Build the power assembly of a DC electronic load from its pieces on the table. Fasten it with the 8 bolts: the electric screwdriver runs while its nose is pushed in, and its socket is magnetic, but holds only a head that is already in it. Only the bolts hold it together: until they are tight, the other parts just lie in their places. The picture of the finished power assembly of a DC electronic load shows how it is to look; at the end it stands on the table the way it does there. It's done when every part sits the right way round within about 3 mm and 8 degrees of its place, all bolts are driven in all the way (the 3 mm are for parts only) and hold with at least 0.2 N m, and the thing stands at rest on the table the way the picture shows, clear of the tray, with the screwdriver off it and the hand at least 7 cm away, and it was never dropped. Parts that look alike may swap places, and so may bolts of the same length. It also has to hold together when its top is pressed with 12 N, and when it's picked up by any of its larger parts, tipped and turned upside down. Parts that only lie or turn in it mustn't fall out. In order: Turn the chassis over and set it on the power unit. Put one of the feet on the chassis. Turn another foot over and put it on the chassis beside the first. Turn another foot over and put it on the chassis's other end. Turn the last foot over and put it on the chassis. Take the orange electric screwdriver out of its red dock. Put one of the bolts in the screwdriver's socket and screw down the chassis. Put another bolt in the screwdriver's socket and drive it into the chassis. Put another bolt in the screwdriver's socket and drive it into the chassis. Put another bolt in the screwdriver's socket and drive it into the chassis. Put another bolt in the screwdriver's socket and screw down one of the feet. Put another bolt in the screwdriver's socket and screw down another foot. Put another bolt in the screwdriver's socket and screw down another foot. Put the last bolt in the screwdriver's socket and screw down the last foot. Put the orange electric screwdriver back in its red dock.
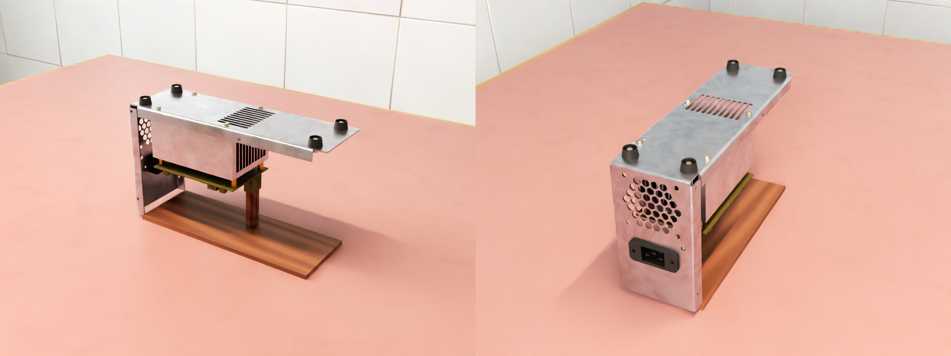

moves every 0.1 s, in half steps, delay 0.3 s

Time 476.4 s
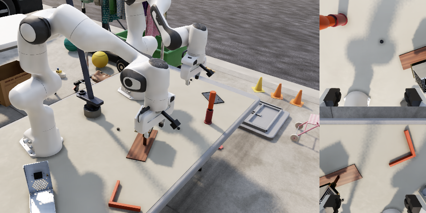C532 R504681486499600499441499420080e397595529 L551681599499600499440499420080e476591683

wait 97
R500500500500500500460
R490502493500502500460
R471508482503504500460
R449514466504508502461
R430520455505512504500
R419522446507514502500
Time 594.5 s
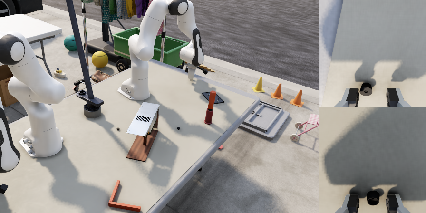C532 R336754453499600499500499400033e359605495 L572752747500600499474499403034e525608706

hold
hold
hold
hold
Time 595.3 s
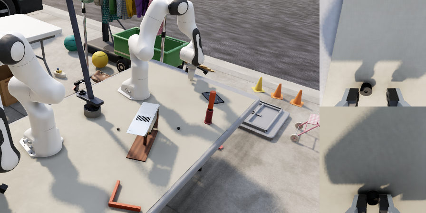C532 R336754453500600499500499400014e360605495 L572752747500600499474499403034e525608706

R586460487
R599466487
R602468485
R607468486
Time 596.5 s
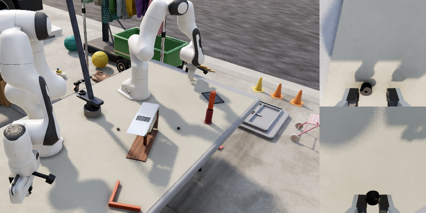C532 R389733449499600498500498400014e376594518 L572752747500600499474499403034e525608706

R600472542
R596474547
R595474551
R596470553
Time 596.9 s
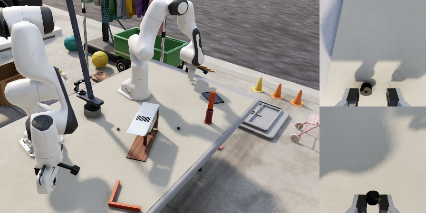C532 R411727456499600498500498400014e377592526 L572752747500600499474499403034e525608706

R596470553
R594470557
R589472563
R582470568
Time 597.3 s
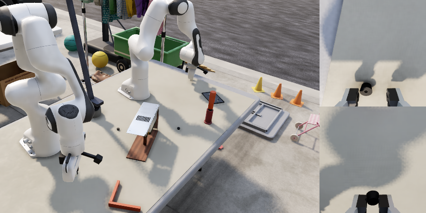C532 R430721467499600498500498400014e378591533 L572752747500600499474499403034e525608706

R576472573
R572474578
R569472583
R562470591
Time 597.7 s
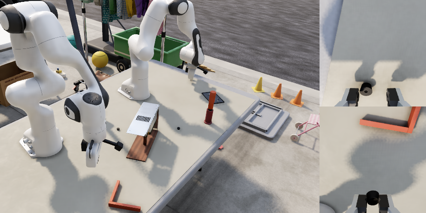C532 R448715480499600498500498400014e378591538 L572752747500600499474499403034e525608706

R556470596
R550470598
R544472597
R546474596
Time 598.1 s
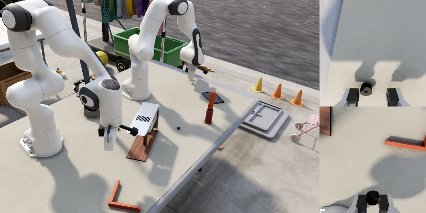C532 R462709499500600498500498400014e377591544 L572752747500600499474499403034e525608706

R545486589
R537506575
R525526552
R513538527
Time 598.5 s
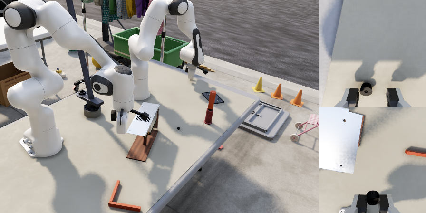C532 R471703519500600498500498400014e374591549 L572752747500600499474499403034e525608706

R504536509
R501522502
R500506500
hold
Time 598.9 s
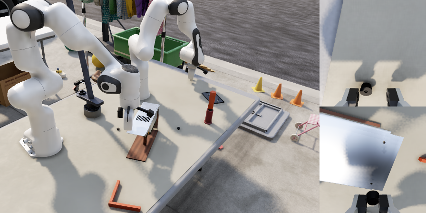C532 R476709528500600499500499400014e379591547 L572752747500600499474499403034e525608706

hold
hold
hold
hold
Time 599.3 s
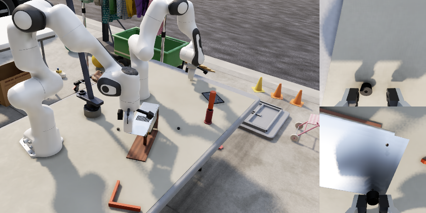C532 R476710528500600499500499400014e381591546 L572752747500600499474499403034e525608706

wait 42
L498504507
L495508516
R502502499 L494508515
R500506497 L498508507
R500508497 L501506502
R500506500 L500506500
R500504500 L501504502
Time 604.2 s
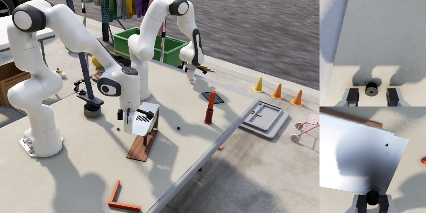C532 R476710528500600499500499400014e381591546 L571753749500600499474499403034e525609708

R500504500 L500506500500500500466
R500504500
R500504500500500500515
R500502500500500500512
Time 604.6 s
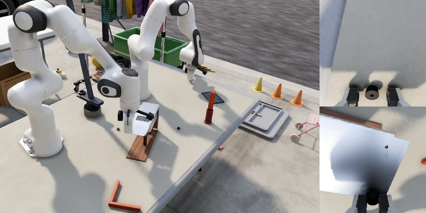C532 R476712528500600499501499400014e382591545 L571754749500600499474499403034e526610709

L500500500
hold
R500498500500500500496 L500498500
R501480502502500499500 L499482496
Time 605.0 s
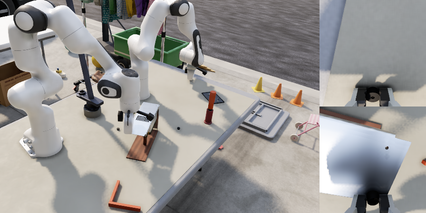C532 R476712528500600499501499400023e383591545 L571755749500600499474499403015e526610709

R505460504505500496500 L497460490498500501500
R519452508514502489500 L493448468494504505500
R531462514524502482500 L482452441487510510500
R537474515530504480500 L477458417484512512500
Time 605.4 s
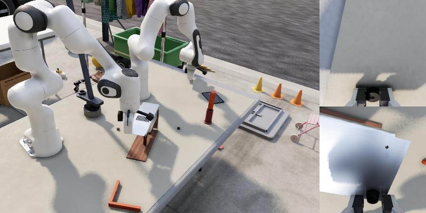C532 R476711528500600499500499400022e382591545 L571754749500600499474499403015e526609708

R538480516531504478500 L474464404481514515500
R539482518533502477500 L475468395477516515500
R540484520532502476500 L474468394475514514500
R541484517531504478500 L474464394475514514500
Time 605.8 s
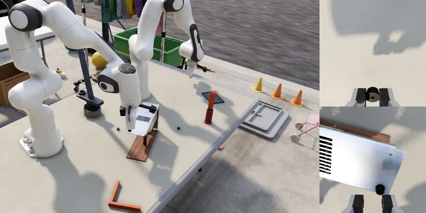C532 R481703530511598514500514401022e378591546 L568744738495600492470491405015e516601702

R538484516531504478500 L473464395477514513500
R537484515533502477500 L473464395476514511500
R535484519533502477500 L471466393474514512500
R533484517533504477500 L471466393474514512500
